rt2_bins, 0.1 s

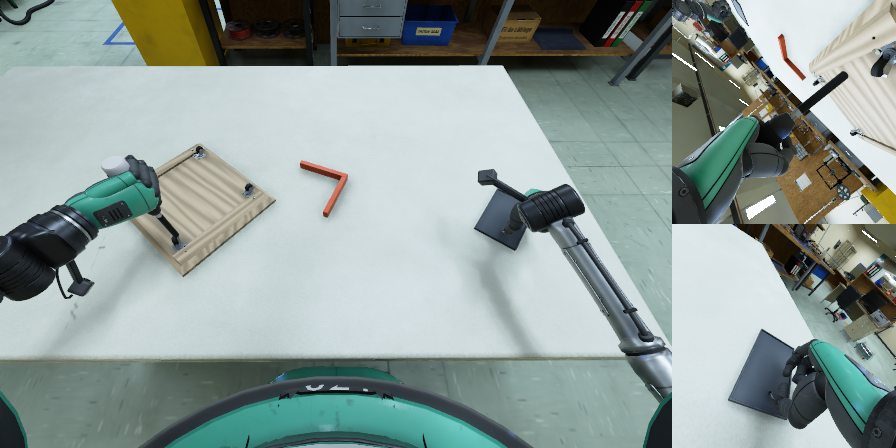R 457 -391 31, 5 -6 -100, 71 -70 8, 2, tips 17 34 106, 19 60 108, 6 43 74, -10 40 66, -21 39 59. L 461 340 199, 96 27 -9, -26 95 16, 0, tips 35 -64 102, 20 -39 66, 6 -37 66, -9 -33 62, -22 -32 59. Base. Head 0 52. Camera 112 0 561, 54 0 -84, 0 -100 0

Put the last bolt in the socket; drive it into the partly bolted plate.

0 123 129 128 127 127 111 248 128 128 128 128 128 128 128 128 128 128 128 128 128 128 128 128 128 128 128 128 128 255 128 128 128 128 128 128 128 128 128 128 128 128 128 128 128 128 128 128 128 128
